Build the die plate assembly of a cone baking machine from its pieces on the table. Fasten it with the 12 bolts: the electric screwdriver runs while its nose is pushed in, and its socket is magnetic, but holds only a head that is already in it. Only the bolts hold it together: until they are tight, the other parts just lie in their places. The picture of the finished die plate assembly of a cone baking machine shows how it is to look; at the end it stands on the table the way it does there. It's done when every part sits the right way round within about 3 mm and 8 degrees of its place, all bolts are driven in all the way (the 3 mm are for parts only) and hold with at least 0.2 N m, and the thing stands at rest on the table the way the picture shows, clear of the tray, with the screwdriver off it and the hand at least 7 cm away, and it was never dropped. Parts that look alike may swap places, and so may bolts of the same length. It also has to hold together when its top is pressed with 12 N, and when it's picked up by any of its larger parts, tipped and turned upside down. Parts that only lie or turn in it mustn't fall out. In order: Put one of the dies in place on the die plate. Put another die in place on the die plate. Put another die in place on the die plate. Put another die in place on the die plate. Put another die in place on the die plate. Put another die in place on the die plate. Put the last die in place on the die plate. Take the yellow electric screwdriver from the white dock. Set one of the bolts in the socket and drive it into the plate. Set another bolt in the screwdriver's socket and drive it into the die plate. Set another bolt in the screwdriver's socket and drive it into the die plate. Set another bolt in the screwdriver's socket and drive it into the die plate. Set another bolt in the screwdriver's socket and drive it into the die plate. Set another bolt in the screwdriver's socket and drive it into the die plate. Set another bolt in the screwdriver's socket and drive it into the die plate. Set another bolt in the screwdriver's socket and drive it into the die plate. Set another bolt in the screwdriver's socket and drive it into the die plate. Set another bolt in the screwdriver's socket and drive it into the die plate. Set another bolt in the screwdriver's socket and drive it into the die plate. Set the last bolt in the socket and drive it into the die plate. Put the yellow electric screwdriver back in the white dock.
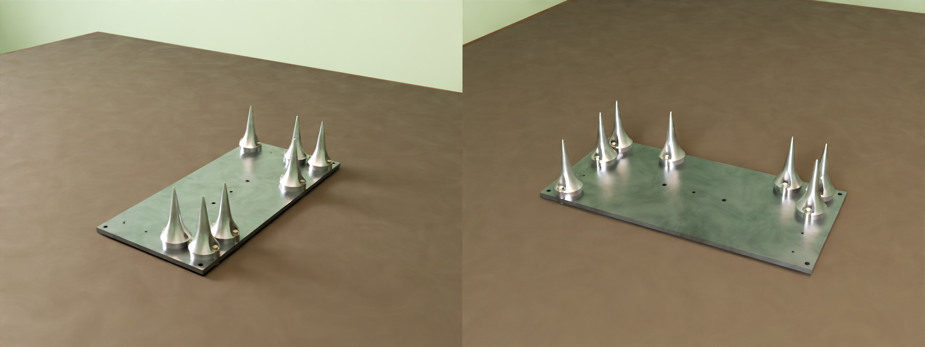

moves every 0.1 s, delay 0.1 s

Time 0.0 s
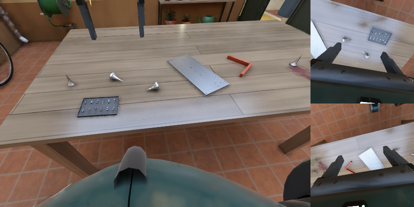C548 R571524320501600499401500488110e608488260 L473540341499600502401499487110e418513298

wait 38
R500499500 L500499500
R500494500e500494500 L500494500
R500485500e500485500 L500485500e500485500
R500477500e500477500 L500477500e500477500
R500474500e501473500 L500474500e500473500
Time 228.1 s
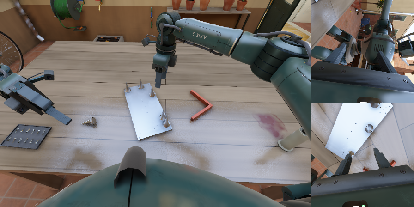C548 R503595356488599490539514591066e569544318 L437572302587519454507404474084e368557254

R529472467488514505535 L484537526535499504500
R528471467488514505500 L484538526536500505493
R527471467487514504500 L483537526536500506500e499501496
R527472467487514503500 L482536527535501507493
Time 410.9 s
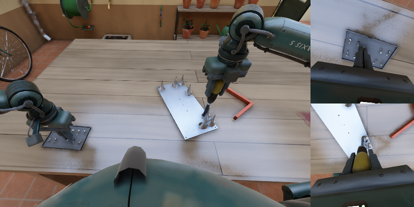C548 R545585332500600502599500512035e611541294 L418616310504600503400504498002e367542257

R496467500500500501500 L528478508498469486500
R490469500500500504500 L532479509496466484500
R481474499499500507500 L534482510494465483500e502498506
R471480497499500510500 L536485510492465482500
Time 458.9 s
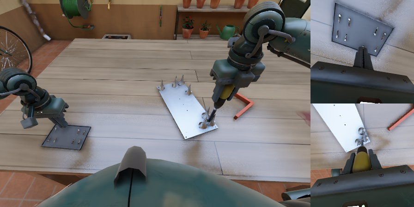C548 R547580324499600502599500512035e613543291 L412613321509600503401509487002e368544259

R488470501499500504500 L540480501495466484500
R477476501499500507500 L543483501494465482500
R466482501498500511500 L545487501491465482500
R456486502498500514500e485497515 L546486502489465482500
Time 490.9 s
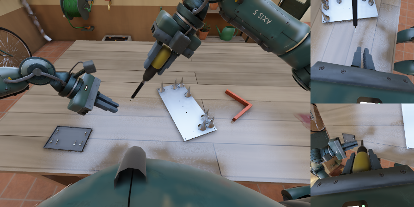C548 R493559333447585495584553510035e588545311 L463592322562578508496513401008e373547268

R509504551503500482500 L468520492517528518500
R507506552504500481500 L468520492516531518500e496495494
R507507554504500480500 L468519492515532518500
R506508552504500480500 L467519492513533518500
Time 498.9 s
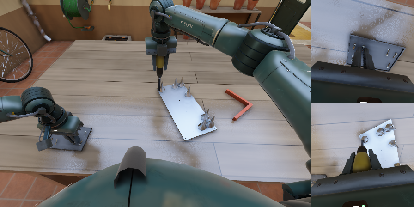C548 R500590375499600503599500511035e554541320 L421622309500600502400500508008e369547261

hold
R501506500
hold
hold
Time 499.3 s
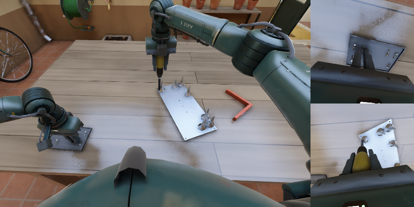C548 R500591375499600503599500511035e554541320 L421622309500600502400500508008e369547261

hold
hold
L500501500500500500497
R501506500
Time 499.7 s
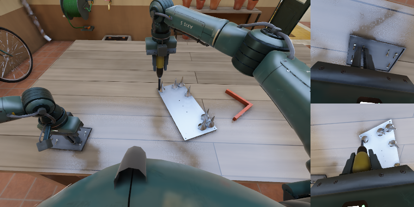C548 R500591375499600503599500511035e554541320 L421622309500600502400500508008e369547261

hold
L499501500500500500497
hold
hold
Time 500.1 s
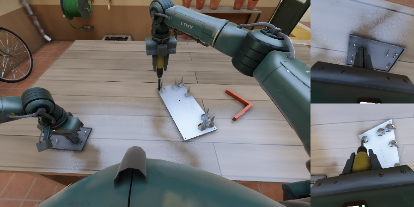C548 R500591375499600503599500511035e554541320 L421622309500600502400500508002e368547261

R501506501
hold
L500501501
hold
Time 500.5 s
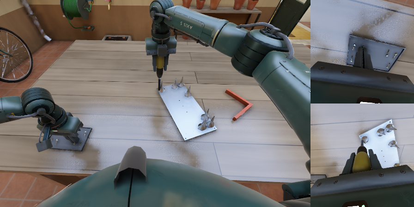C548 R500591375499600503599500512035e554541320 L421622309500600502400500508002e368547261

R501506500
hold
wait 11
R501504500 L500499500
R501501500 L501495501500499500500
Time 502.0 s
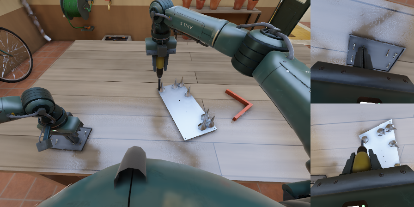C548 R500591375499600503599500511035e554541320 L421622309500600502400500508002e369547261

R501495500 L502488502500495498500
R501487501 L504481502500489495500
R501477501 L508476503500482492500
R500466500 L514472504499475489500
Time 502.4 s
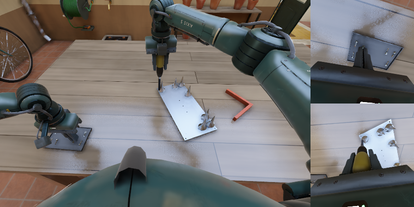C548 R500589375499600503599500511035e554540320 L422618309503600502400503500002e368546259

R499466496500500501500 L521473506498469486500
R497469491500500503500 L527477508496466484500
R496474483499500506500 L531482509494465483500e501498503
R495480474498500510500 L534486510491465482500
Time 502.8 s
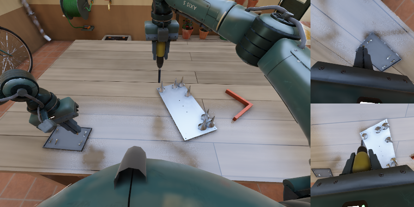C548 R500576374498600503599502511035e555533320 L430607312520598504411520459002e367544257

R493485465498500514500 L536488511489465482500
R491489458497500516500 L537489512487466482500
R490491453497499517500 L537489512486467482500
R491491452497499518500 L538488512484468481500
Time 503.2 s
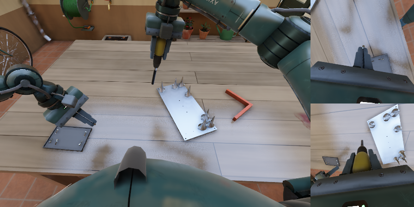C548 R497569360480598501597520511035e568536318 L445602316542591506449528419002e369545261

R491491451497500518500 L537487512483470481500e507503513
R490492451496500518500 L535485511483473483500
R490492454496499517500 L530484509484478486500
R492492460497499515500 L525484506487484489500
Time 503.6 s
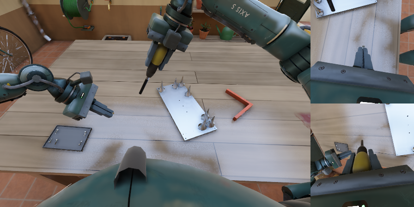C548 R492564340456590497589544510035e582543314 L461596321561579507495513401002e372547266

R494494468498500513500 L518487504492490492500
R496496479498500509500 L511491502496495496500
R498498488498500505500 L506494501
R499499495
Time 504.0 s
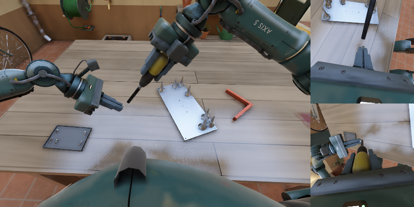C548 R490561326441580495580560509035e590548310 L469590323569572508512499401002e374547270

R499499499500500501500
hold
L500499500
hold
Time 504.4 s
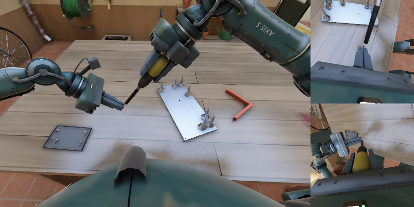C548 R489561325439579494579561509035e591549310 L469590323569572508512499401002e374547270

hold
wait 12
L500500499
L501499499
L502499499
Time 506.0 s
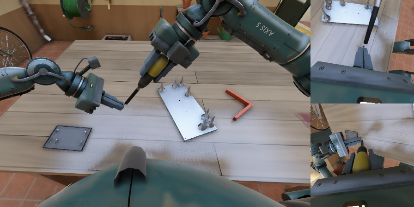C548 R489561325439579494579561509035e591549310 L469589323569572508512499401002e374547270

L503498499
L503497499
L503496500
L503496500
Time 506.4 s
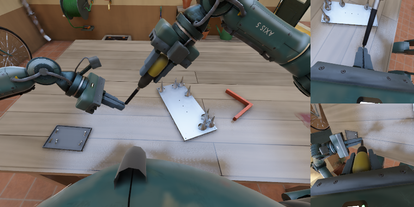C548 R489561325439579494579561509035e591549310 L471589322569572508512499401002e374546271

L504496500
L505495500501500499500
R499501499 L505493500
R499501499500500501500 L505493500
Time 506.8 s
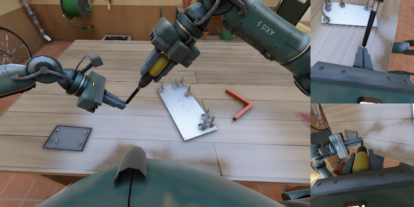C548 R490560325439579494579561509035e591548310 L471588322568573508513499401002e375546272

L506493500
L505493501
hold
hold
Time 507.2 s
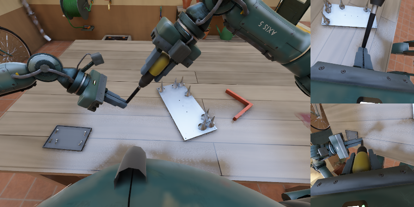C548 R490560325439579494578562509035e591549309 L473586322568573508512499401001e375545272

L502498500
R498503499 L501499499
L500499499
L500499500
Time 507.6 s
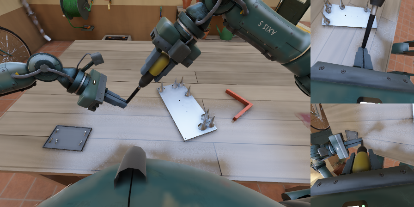C548 R490560325439579494578562509035e591549309 L472586322568573508512500401002e375545272

hold
L501499500
L500500500
hold
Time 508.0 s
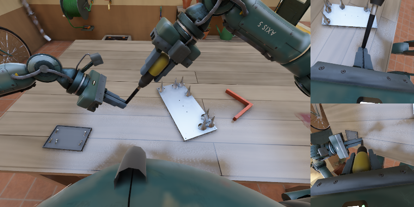C548 R490560325439579494578562509035e591549309 L472587322568572508512500401002e375546272

L500500500
L500500499
hold
hold
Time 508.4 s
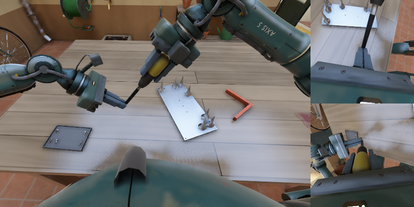C548 R490561325439579494578562509035e591549309 L472587322569572508512500401002e375546272

hold
hold
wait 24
L500500500500500500514
L500500500500500500507
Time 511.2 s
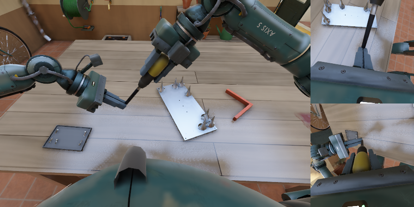C548 R490561325439579494578562509035e591549309 L472587322569572508512500401002e374546271

hold
hold
hold
R501498501 L497500500499500500500
R503495503 L493501499499499500500
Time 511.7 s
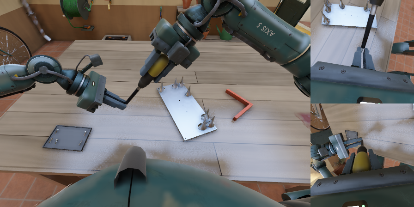C548 R490561325439579494578562509035e591549309 L472587322569572508512500401007e375546271

R507493510501500497500 L484505497496496503500
R510492518501500494500 L475509494492492505500
R512495529501500490500 L467513491488488508500
R513500540502500486500 L461516488485484511500
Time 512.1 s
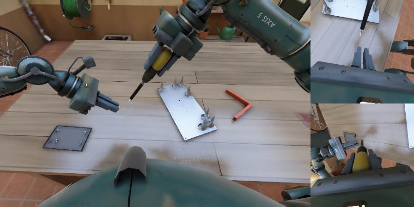C548 R493559331444582494582557509035e590547310 L464590321565576508521492402007e372545268

R514503549503500483500 L457518488483480513500e490489481
R515504553504500481500 L455519488483477514500
R515504554504500480500 L454520487484476514500
R515505555503501480500 L452521486485475515500
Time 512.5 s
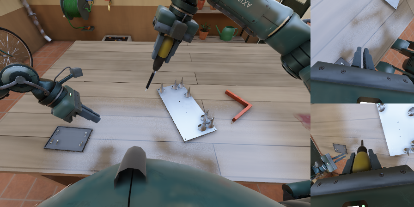C548 R499562351466594497593534511035e580540315 L446599316547588505551477417007e368543260

R513505552503501481500 L453520487487475515500
R512507548504500483500 L455519487488474515500
R510512539504500486500 L455518486490474515500
R508518529503500489500 L455518486491474515500
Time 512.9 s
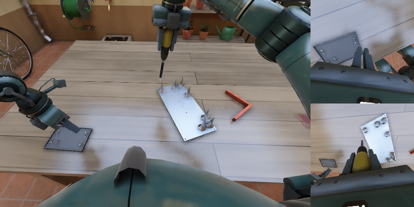C548 R505566371491600501599508512035e563531319 L427607310526596502582479447007e365542252

R505524517502500493500 L457518487493474515500
R501529508 L460519488495476514500
R500530502 L468518490497480511500
R500527500 L477518493498486508500
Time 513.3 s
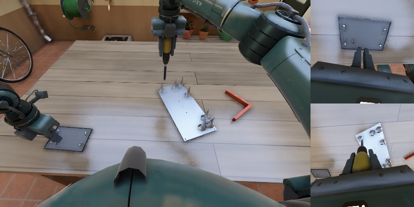C548 R506577378500600503599500512035e555533320 L410614305506600499598494481007e363543246

R500519500 L487515495499492505500
R501512500 L494511498500496503500
R501506500 L498505500
L500502500
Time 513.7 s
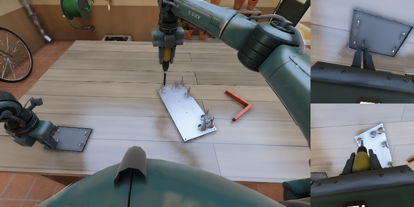C548 R507585378500600503599500512035e557538320 L405620304500600498600500492007e363544245

hold
hold
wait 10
R500500499
R500501499
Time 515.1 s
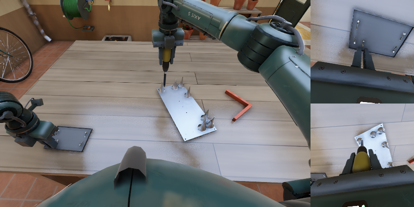C548 R507585378500600503599500512035e557538320 L405620304500600498600500492007e363544245

R500502499
R500503499
R500503499
R501503499
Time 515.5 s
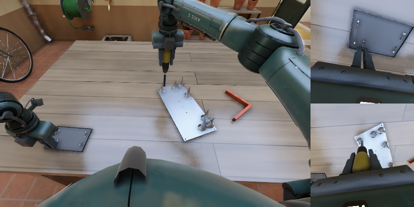C548 R507586377499600503599500512035e557539320 L405620304500600498600500492007e363544245

R500502499
R500503500
R499503500
R500504500
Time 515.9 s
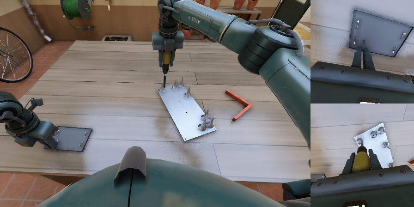C548 R507588377499600503599500512035e558539320 L405620304500600498600500492007e363544245

R500503500
R501502500
hold
hold
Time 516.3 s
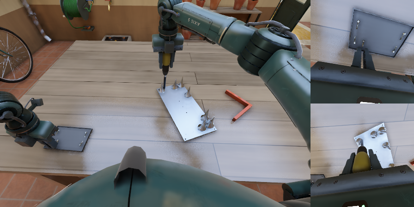C548 R507589377499600503599500512035e558540320 L405620304500600498600500492007e363544245

R500499500500500499500
hold
hold
hold
